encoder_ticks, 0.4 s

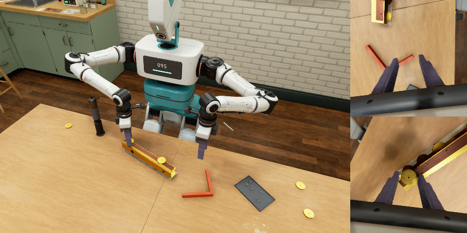R joints 100 25 -106 105 -83 76 -41, 411 -72 69, -2 1 -100, 88 47 -1, 46. L joints 78 60 -64 110 -91 106 -41, 423 298 143, 0 0 -100, -100 0 0, 50. Torso joints 282. Base. Camera 1102 401 895, -73 -25 -64, -34 94 2
3190,2335,847,3246,1106,2917,1586,46,2931,2733,1318,3304,1016,3255,1576,50,282,0,0,2048

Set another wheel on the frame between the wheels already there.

3221,2357,871,3256,1139,2949,1574,46,2921,2772,1317,3291,1010,3263,1563,52,282,0,0,2048
